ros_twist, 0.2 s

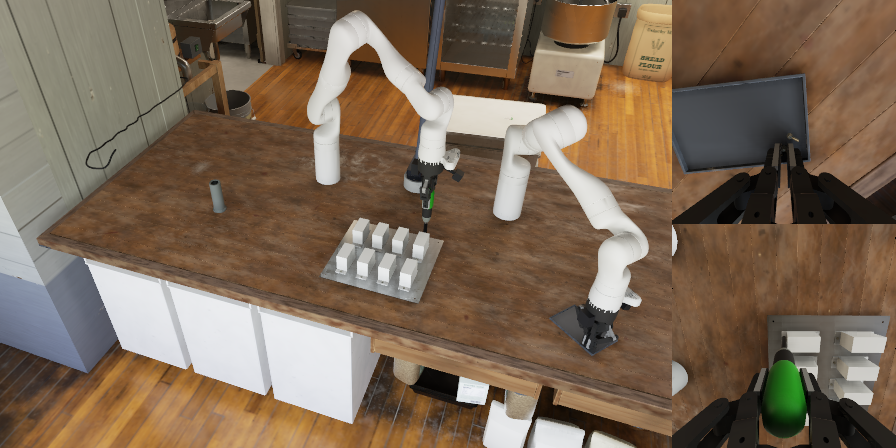R 326 107 193, 0 1 -100, 100 -2 0, 34. L 575 608 29, 0 0 -100, 73 69 1, 6. Camera 1689 368 1190, -72 -30 -62, -36 93 -3

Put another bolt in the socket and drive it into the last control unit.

right_twist: {linear: {x: 0.000, y: 0.000, z: 0.000}, angular: {x: 0.00, y: 0.00, z: 0.00}}
right_gripper: {position: 0.025}
left_twist: {linear: {x: -0.001, y: 0.002, z: -0.002}, angular: {x: -0.02, y: 0.01, z: 0.01}}
left_gripper: {position: 0.001}
